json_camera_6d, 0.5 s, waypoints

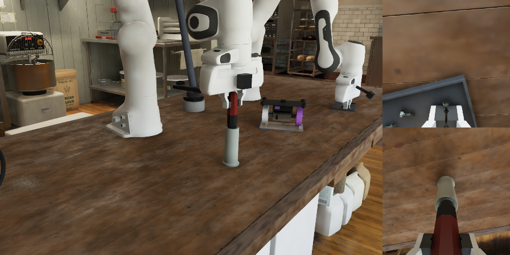R 112 -68 922, 1 95 31, 80 -19 57, 27. L 705 -97 1550, 0 95 30, -70 22 -68, 2. Camera 396, 0 -95 -30
{"right": {"position": [0.112, -0.068, 0.922], "rotation": [-0.597, -0.240, 0.766, 0.802, -0.191, 0.565], "gripper": 0.027}, "left": {"position": [0.705, -0.097, 1.550], "rotation": [0.712, 0.212, -0.670, -0.702, 0.218, -0.678], "gripper": 0.002}}

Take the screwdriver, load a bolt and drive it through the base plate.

{"right": {"position": [0.112, -0.075, 0.919], "rotation": [-0.597, -0.241, 0.765, 0.802, -0.191, 0.566], "gripper": 0.000}, "left": {"position": [0.705, -0.106, 1.547], "rotation": [0.724, 0.203, -0.659, -0.690, 0.215, -0.691], "gripper": 0.005}}
